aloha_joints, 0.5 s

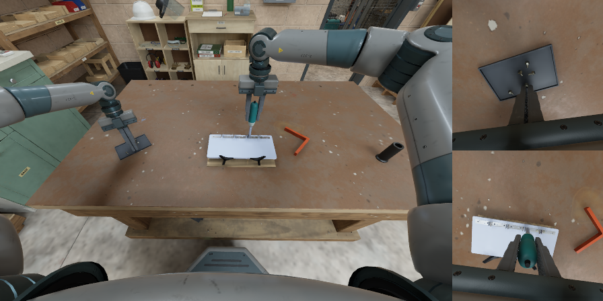R joints 103 24 -101 89 -79 85 -117, 650 -98 164, 0 -1 -100, 1 -100 1, 32. L joints 96 52 -117 75 -67 82 47, 597 442 18, -27 -15 -95, 51 -86 0, 3. Torso joints 607. Base. Camera 132 3 567, 64 1 -77, 2 -100 0
[1.675, 0.914, -2.035, 1.313, -1.165, 1.427, 0.826, 0.02, 1.796, 0.415, -1.754, 1.547, -1.370, 1.490, -2.047, 0.25, 0.607, 0.000, 0.000, 0.000]

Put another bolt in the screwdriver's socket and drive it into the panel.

[1.692, 0.920, -2.028, 1.329, -1.161, 1.440, 0.824, 0.00, 1.789, 0.419, -1.756, 1.554, -1.378, 1.480, -2.044, 0.00, 0.607, 0.000, 0.000, 0.000]
